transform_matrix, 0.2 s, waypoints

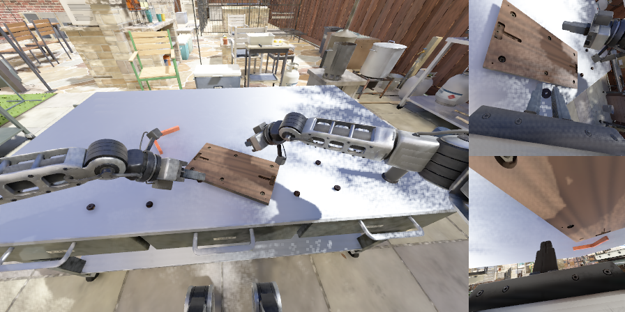R 573 -77 66, 54 46 -70, -64 77 0, 0. L 400 90 94, 31 -66 -69, -45 -73 50, 19. Base. Head -2 45. Camera 121 -3 451, 71 -3 -71, -4 -100 0
right matrix: -0.538 -0.644 0.544 0.573 -0.455 0.765 0.456 -0.077 -0.710 -0.003 -0.704 0.066; gripper: 0.000
left matrix: 0.836 -0.454 0.308 0.400 -0.156 -0.735 -0.660 0.090 0.526 0.504 -0.685 0.094; gripper: 0.019
base: 0.000 0.000 0.000
head: -0.042 0.784

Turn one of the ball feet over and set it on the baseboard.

left matrix: 0.936 -0.254 0.244 0.410 -0.001 -0.693 -0.721 0.083 0.352 0.674 -0.649 0.107; gripper: 0.015
